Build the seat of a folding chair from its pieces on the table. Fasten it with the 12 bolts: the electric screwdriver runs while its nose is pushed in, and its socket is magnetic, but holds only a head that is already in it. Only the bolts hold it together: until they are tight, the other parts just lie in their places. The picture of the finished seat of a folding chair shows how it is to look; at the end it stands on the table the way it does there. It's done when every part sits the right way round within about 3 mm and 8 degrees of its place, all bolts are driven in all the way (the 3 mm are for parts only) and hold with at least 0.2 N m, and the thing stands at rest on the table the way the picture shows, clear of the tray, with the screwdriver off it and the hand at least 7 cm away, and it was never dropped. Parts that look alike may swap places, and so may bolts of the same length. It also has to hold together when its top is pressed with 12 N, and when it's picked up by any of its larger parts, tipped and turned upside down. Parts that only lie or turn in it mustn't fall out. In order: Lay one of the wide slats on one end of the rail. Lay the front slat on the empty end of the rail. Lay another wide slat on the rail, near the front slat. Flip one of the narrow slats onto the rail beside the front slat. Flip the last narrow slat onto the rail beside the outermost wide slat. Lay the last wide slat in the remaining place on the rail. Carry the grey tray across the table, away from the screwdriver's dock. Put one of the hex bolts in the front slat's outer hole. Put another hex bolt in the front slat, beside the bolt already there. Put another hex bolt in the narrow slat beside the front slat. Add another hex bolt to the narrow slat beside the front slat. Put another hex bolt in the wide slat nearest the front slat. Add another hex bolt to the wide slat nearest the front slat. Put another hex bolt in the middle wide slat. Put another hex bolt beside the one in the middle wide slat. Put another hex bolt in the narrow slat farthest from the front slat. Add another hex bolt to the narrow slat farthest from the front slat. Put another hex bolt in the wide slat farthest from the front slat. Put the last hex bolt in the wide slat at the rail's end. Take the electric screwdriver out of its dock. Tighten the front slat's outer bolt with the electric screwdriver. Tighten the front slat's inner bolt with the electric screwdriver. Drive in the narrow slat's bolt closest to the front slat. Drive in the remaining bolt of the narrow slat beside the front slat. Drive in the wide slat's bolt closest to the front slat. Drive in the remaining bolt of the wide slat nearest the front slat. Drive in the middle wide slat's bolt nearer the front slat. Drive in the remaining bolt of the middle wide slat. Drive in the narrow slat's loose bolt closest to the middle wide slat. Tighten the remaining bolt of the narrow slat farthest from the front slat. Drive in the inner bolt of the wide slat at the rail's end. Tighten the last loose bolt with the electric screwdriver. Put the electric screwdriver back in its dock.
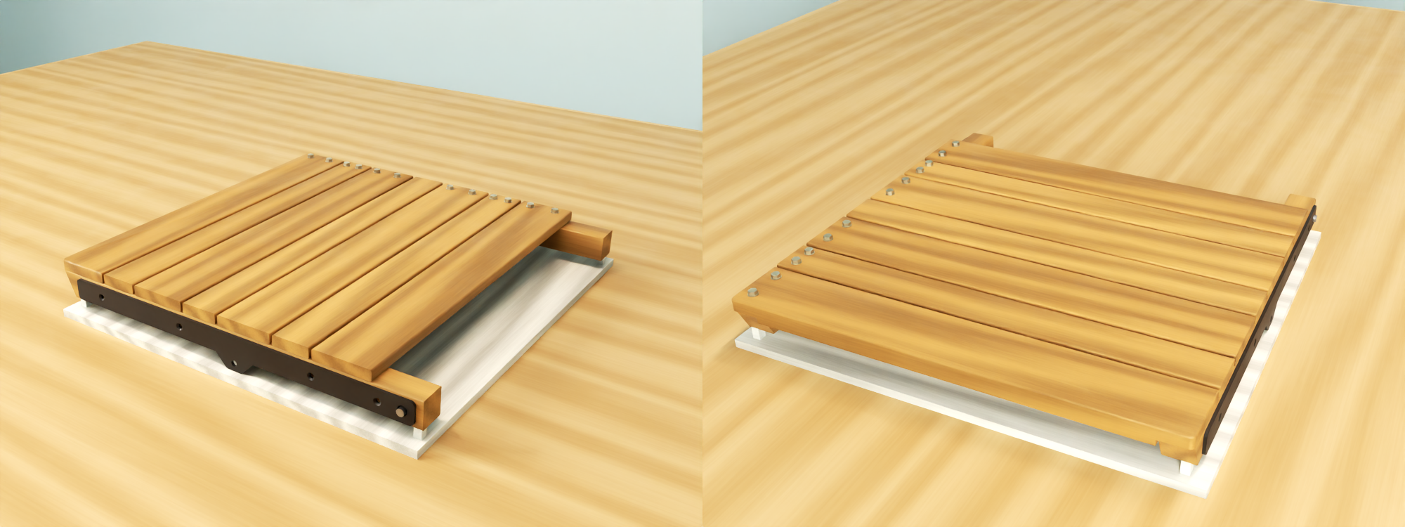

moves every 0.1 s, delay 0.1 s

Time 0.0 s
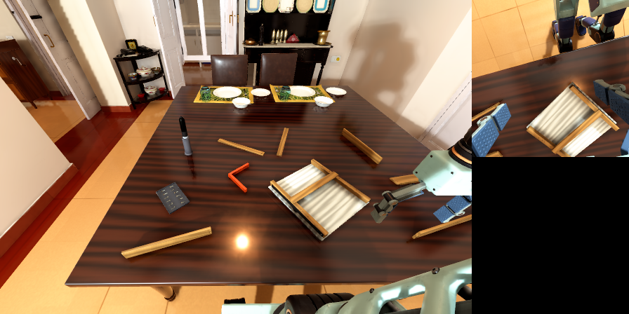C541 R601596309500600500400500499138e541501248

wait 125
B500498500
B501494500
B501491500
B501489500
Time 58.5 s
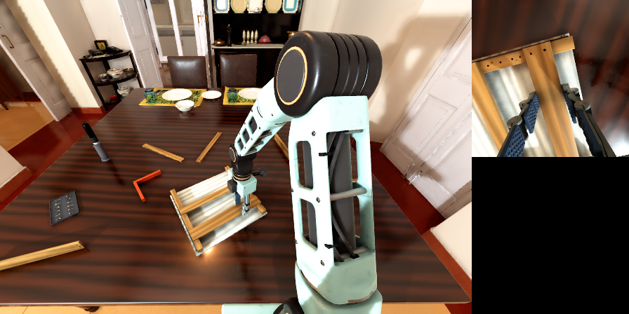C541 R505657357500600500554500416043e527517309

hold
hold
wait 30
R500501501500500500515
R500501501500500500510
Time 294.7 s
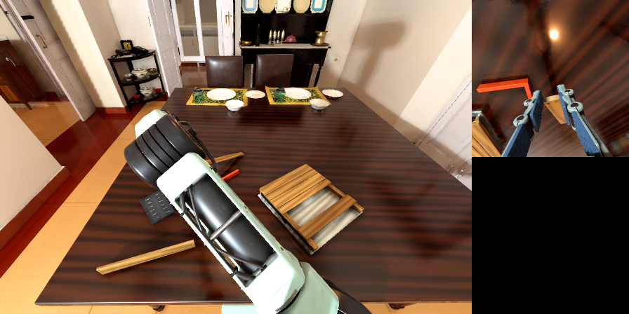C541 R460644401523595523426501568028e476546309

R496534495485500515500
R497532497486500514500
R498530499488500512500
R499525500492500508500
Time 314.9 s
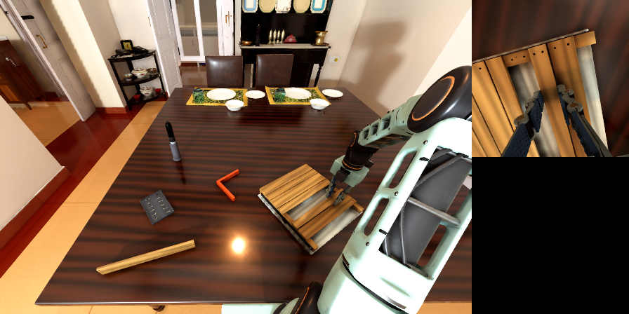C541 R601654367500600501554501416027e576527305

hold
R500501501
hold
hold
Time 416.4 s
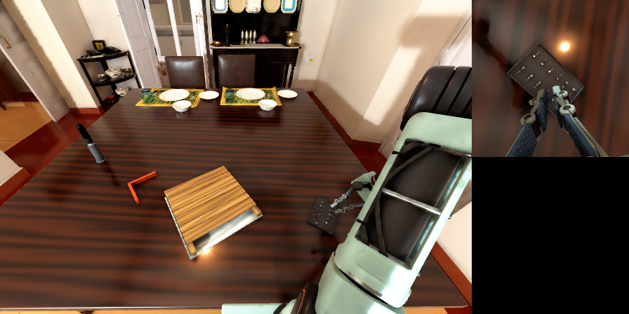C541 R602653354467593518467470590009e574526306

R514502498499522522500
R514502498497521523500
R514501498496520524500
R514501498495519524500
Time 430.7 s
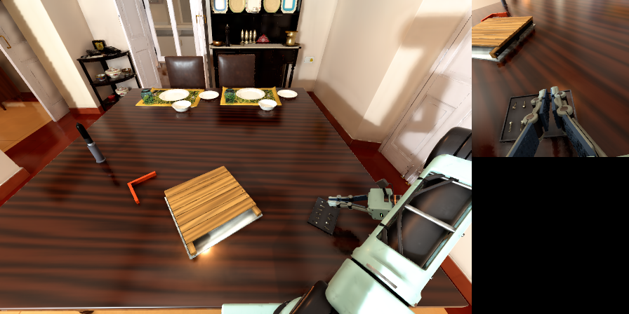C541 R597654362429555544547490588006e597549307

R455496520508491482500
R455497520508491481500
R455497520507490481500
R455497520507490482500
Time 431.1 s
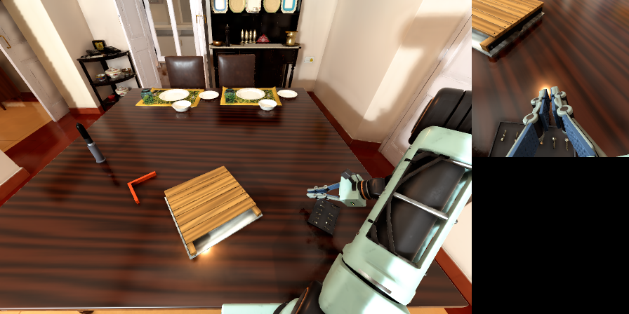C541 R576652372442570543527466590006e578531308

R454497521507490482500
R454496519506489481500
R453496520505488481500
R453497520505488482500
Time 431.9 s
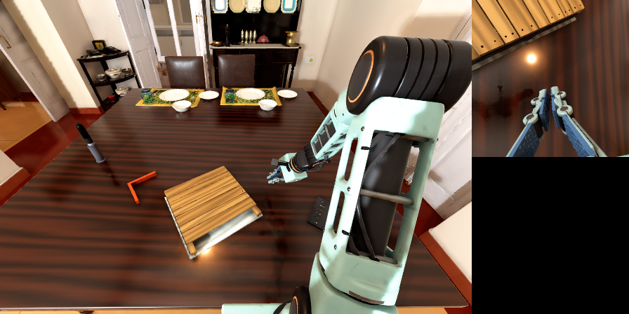C541 R538649388470587540475452584006e550518308

R455496521502487482500
R454496521501487482500
R455496521501487482500e440508503
R454497521500487482500
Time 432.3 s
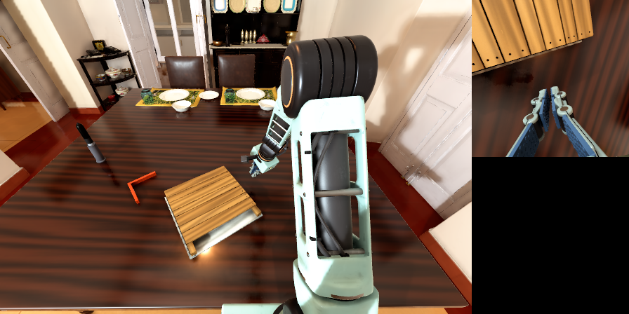C541 R517647398488592537444463574006e522520311

R454497521499487482500
R452496520499486482500
R455496520499486482500
R460497518498487484500
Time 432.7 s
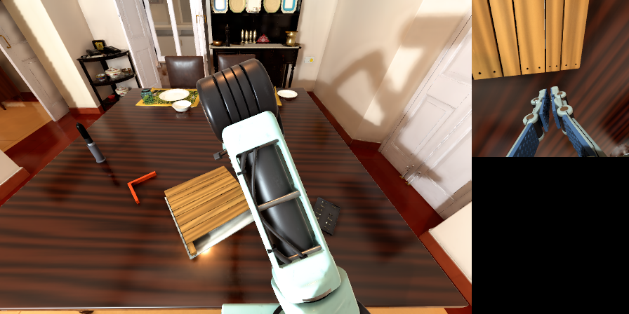C541 R497645408506594535423482561006e495530311

R464498516497489486500
R473499512498492490500
R480499508499494493500
R490500504
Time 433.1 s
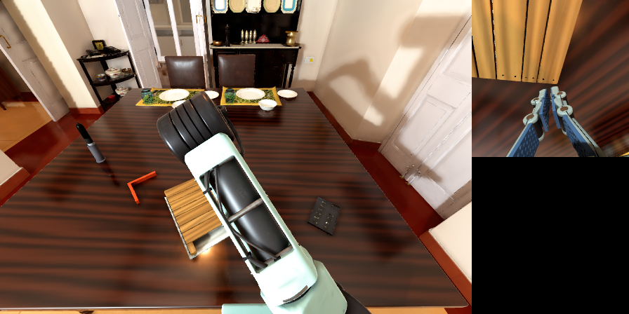C541 R484644413517593533414498550006e484540312

R496500502500499499500
hold
hold
hold
hold
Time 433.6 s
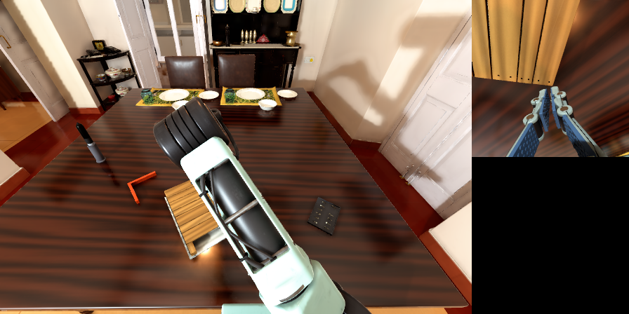C541 R483644413517593533413499549006e484541312

hold
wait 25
R500506500
R500515499
R499519499
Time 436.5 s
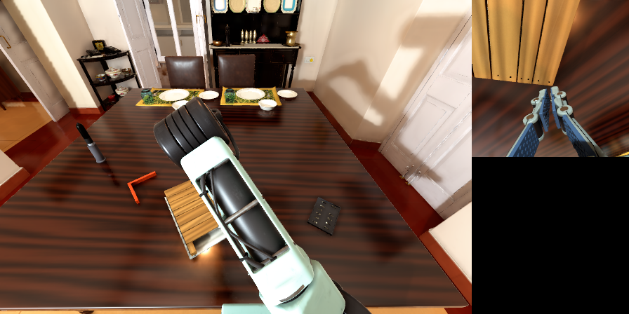C541 R483645413517593533413499549006e483541312

R499516499
R499510499
hold
hold
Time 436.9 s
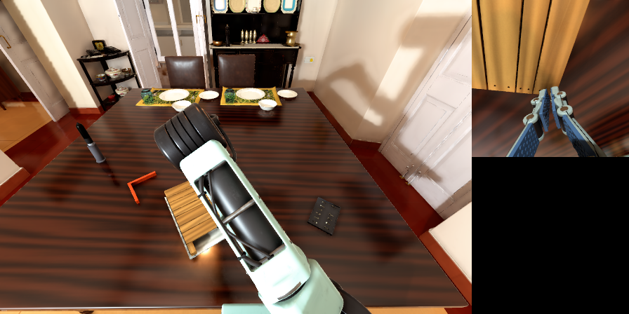C541 R483652413517593533413499550006e482544314

R500500500
hold
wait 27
R500502500
R499503500
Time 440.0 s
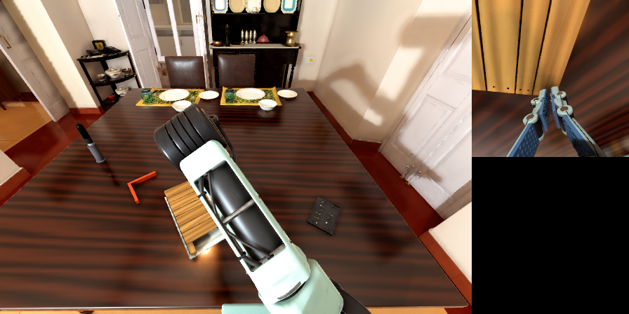C541 R483653413517593533413499549006e482544314

R499503500
R500502501
R500502501
R500503501
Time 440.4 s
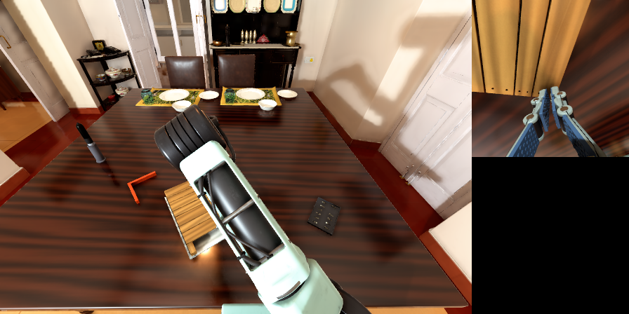C541 R483654413517593533413499549006e482545314

hold
R499502500
R499502499
R500503498
hold
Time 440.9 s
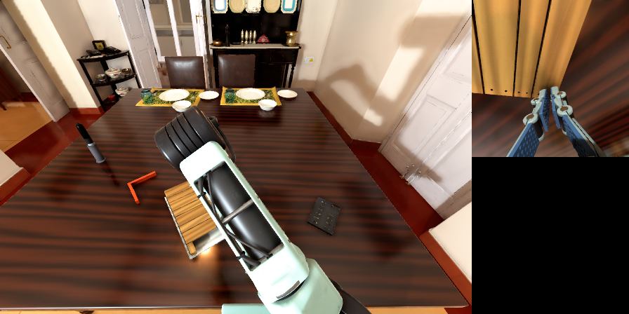C541 R482654413517593533413499550006e482545314

R501504498
R501503499
R502503499
R502503500
R501503500
hold
R500502500
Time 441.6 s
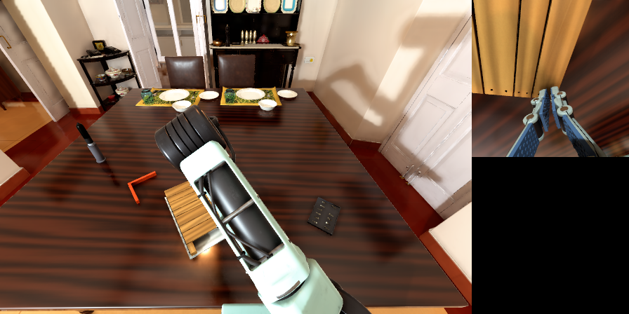C541 R483654413517593533413498549006e482545315

hold
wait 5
Re509496504
hold
hold
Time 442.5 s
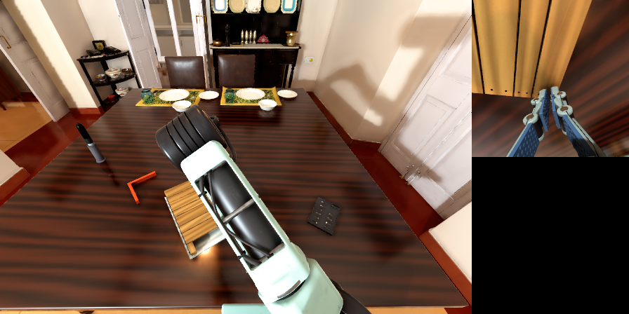C541 R483654413517593533413499550006e483544315

hold
R500502499
R500501499500500500504
hold
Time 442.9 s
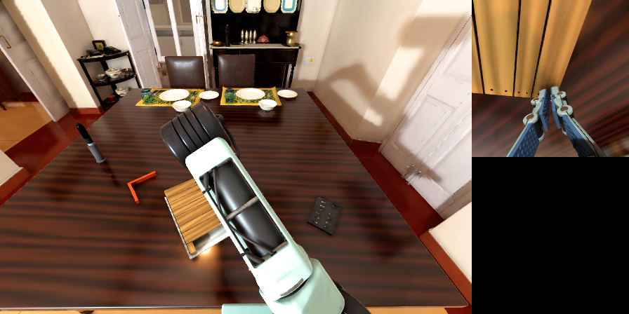C541 R483654413517593533413498550006e484544315

R501500499
R501492500
R500481500
R499476500
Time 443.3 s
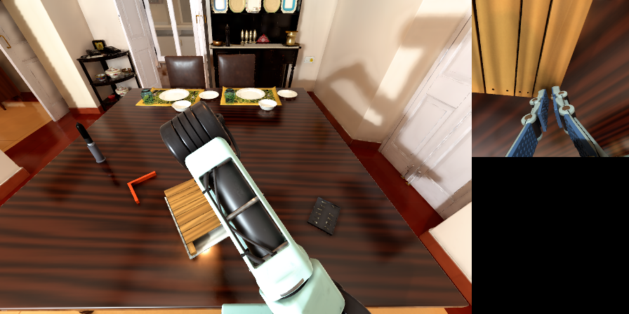C541 R483651413517593533413499550010e485542314

R500480500
R501488500
hold
hold
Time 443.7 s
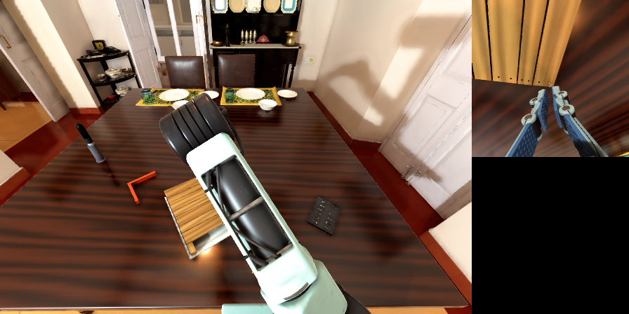C541 R483644413517593533413498550010e486539313

hold
hold
hold
hold
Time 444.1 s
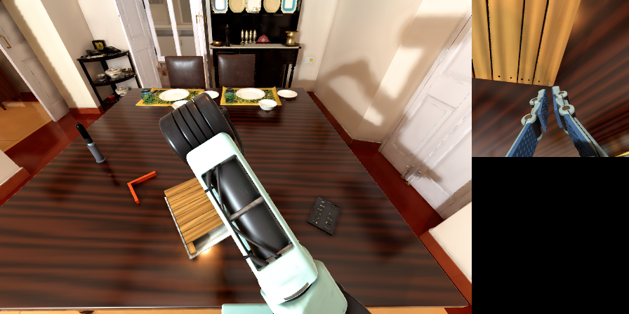C541 R483644413517593533413499550010e486539313

hold
hold
hold
hold
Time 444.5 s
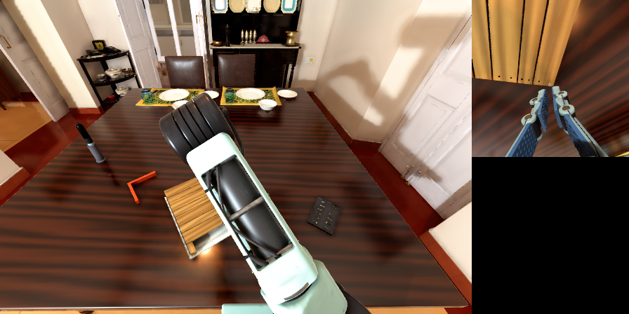C541 R483644413517593533413499550010e486539313

hold
hold
hold
hold
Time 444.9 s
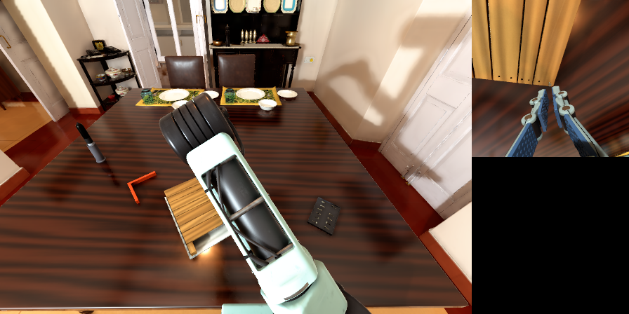C541 R483644413517593533413499550010e486539313

hold
hold
hold
hold
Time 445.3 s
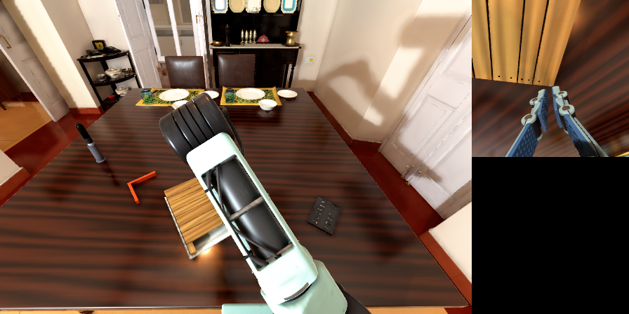C541 R483644413517593533413499550010e486539313

hold
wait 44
R501497499500501501500
R504492498501502502500
R512491494502504504500
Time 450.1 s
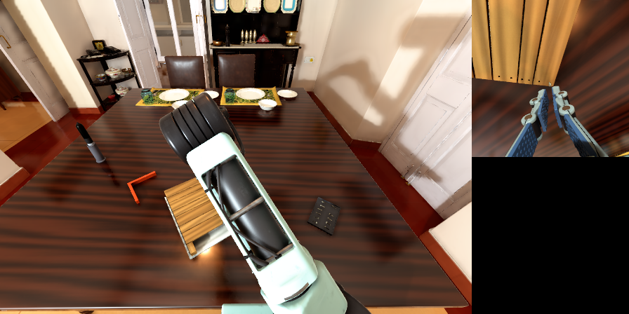C541 R483643412517593533414498550010e487537312

R523497489503508508500
R533503484504512512500
R541504479505514516500
R543504477505515517500
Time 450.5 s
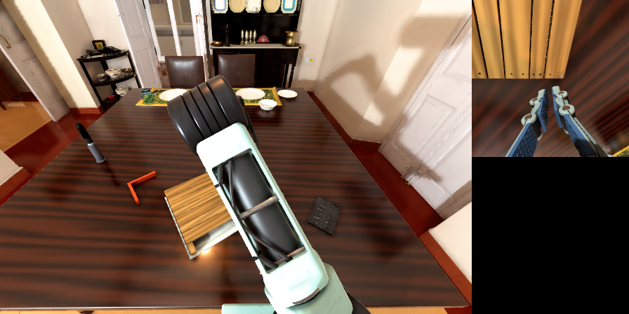C541 R494643407508593536423483561010e497527308

R545505476504516517500
R541505478503515517500
R537504481502513515500e554484499
R534503483501511513500
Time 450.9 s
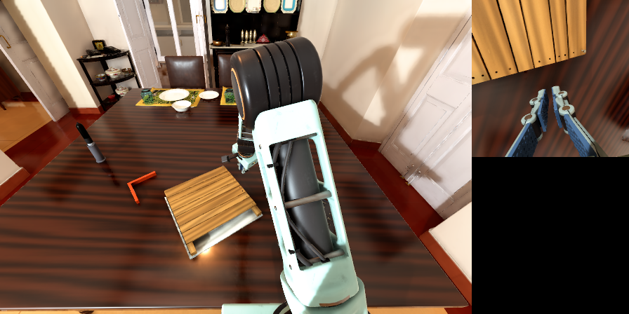C541 R513645397494590542446462575010e520517307

R530504484501510513500e553493497
R529502486501509512500
R529503486500509512500
R529503486500509512500e555502491
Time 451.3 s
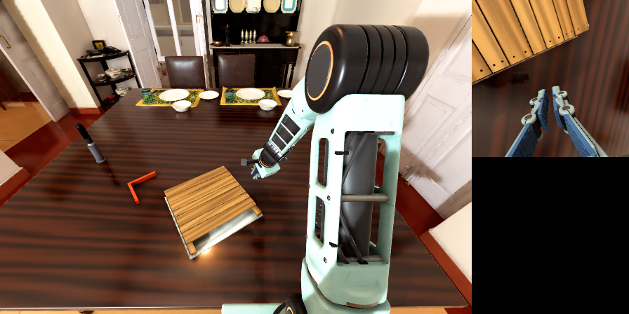C541 R524646391485588545463453580010e538515306

R530503485500510512500
R530504484500510513500e548505486
R534504483500510515500
R539505479499512518500e535506484
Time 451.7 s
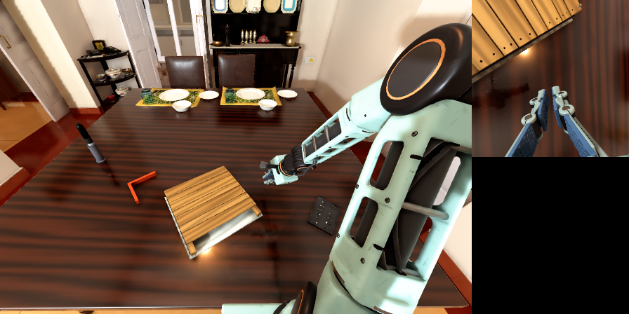C541 R537647385477585548484448584010e560516301

R543505477498513519500
R545505476498513520500
R546506476497513520500
R545506476496512520500
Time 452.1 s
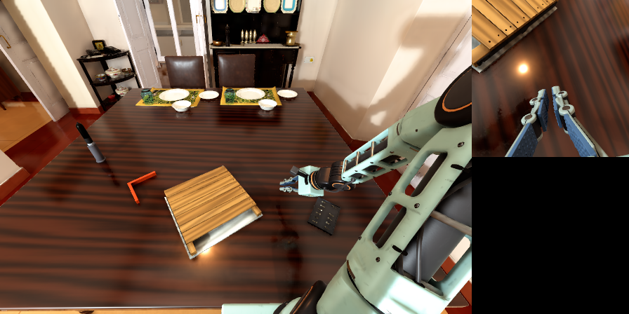C541 R558650374462576553519450585010e578521293

R545506477495512520500
R546505477495512521500
R545504477495511521500
R546505476494511521500
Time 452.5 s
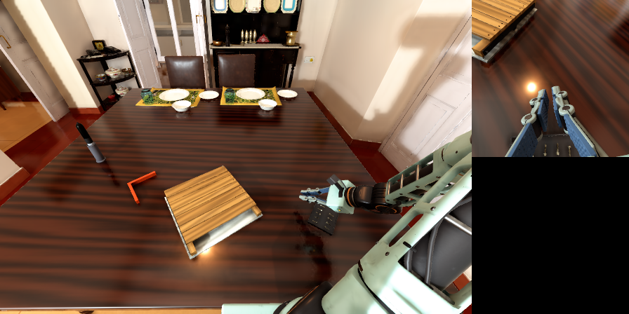C541 R575652365451567555544464582010e588526291

R545505476494510520500
R543505478494509520500
R537507481494507517500
R528513485495505513500
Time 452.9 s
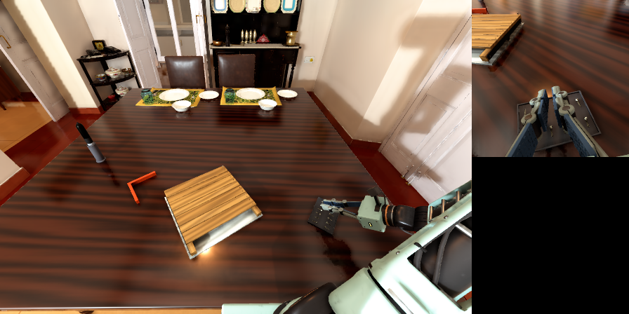C541 R596654354439554558565491576010e603541288

R517517491497503508500
R508519496499502503500
R503516499
hold
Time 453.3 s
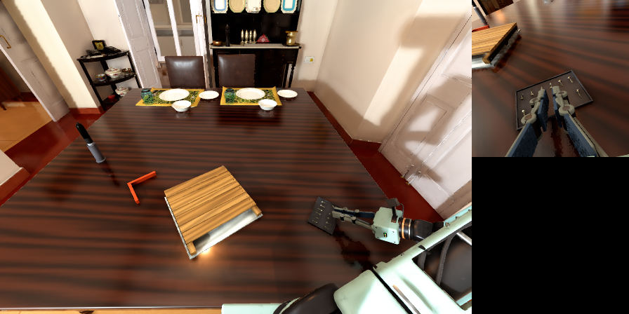C541 R602660350436550558568501574010e608548288

R500502501500500500500
hold
hold
hold
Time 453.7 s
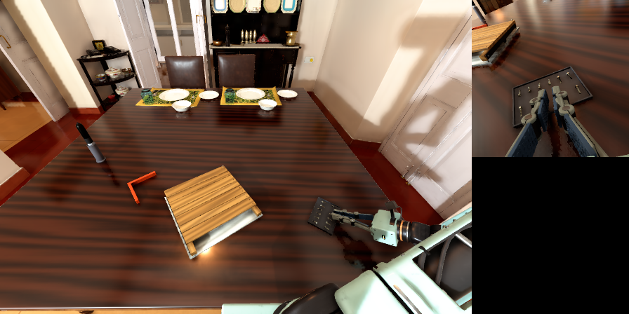C541 R602662350436550558568501573010e609550288

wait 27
R496500503
R490500509
R484500515
R481501517
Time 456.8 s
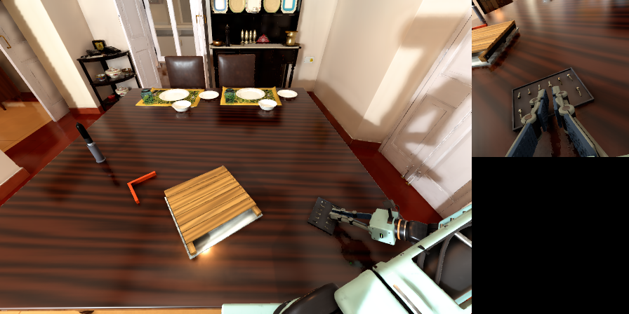C541 R599662353436550559568501573010e608549290

R484502515
R489503511
R494504505
R497503502
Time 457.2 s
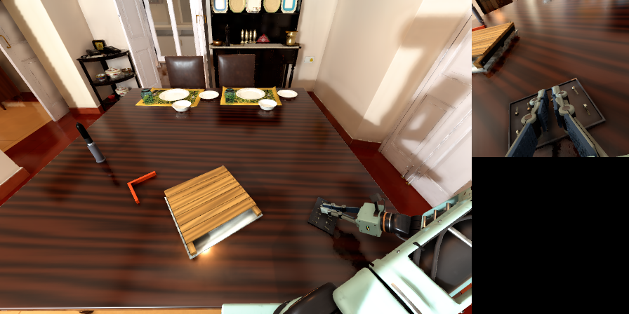C541 R594663358436550558568501574010e607550292

R500503501
R500503500
R500504500
R500504500
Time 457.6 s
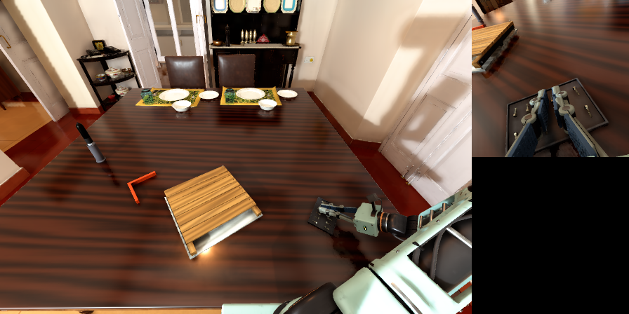C541 R593665359436550558568501574010e607551293

hold
R500501500
R500501500500500500495
R500501500500500500495
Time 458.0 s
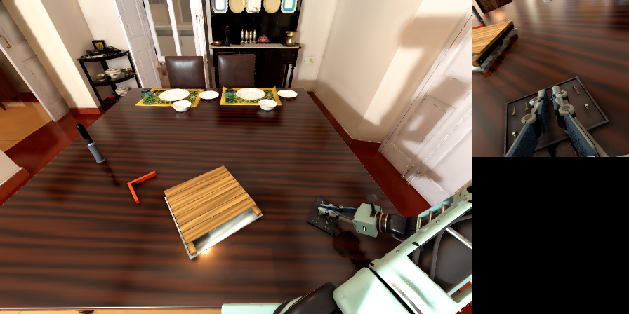C541 R593665359436550559568501573010e607551293

R500501500500500500495
R500499499
hold
R500501500
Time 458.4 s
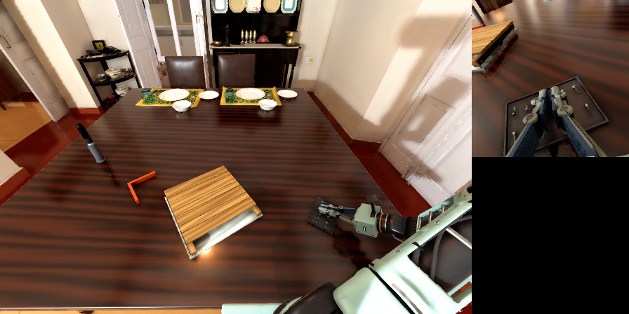C541 R593665359436550559568501574006e607551293

R500502501
hold
hold
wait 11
R500495500
